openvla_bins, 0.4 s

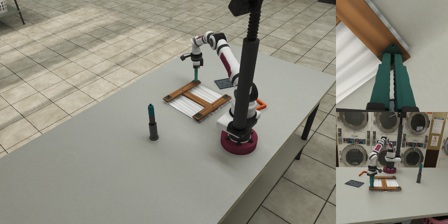R 174 -204 1725, 5 78 62, 5 -62 78, 5. Camera 975, -5 -78 -62

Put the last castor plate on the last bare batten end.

127 131 131 128 128 128 0
